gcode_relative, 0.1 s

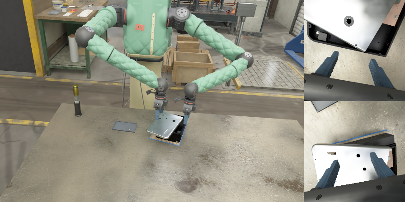R 653 136 125, -2 1 -100, -96 28 2, 70. L 667 309 112, 0 -1 -100, -97 26 0, 70. Base. Camera 2036 102 1041, -86 -1 -51, -4 100 5

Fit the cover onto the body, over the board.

T1 G91 G1 X-2.1 Y-2.9 Z-1.1 A0.3 B0.8 C-1.2 S69.7
T2 G91 G1 X2.9 Y-1.5 Z6.9 A-0.1 B0.4 C-0.5 S69.6
